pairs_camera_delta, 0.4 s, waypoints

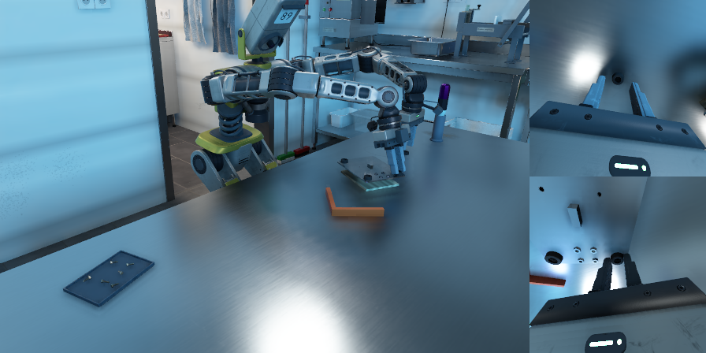R 386 -23 1218, 21 97 12, 79 -24 56, 22. L 495 -112 1464, 0 92 40, -70 29 -65, 44. Base. Camera 521, 0 -92 -40

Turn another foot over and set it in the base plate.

R: position x=+0 y=+1 z=+0 grip=+15 | base forward=+0 left=+0 turn_left=+0.0
